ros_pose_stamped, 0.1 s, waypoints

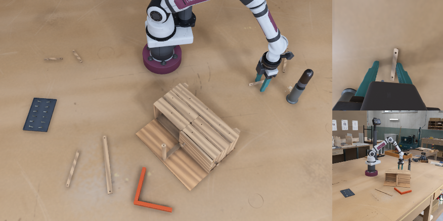R 200 386 15, 0 0 -100, -99 -13 0, 40. Camera 879 -82 1090, -49 5 -87, 13 99 -1
pose: {position: {x: 0.1996, y: 0.3864, z: 0.0147}, orientation: {x: 0.753, y: -0.658, z: -0.001, w: 0.002}}
gripper: {position: 0.0400}

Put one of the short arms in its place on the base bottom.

pose: {position: {x: 0.2086, y: 0.3885, z: 0.0181}, orientation: {x: 0.754, y: -0.657, z: -0.001, w: 0.001}}
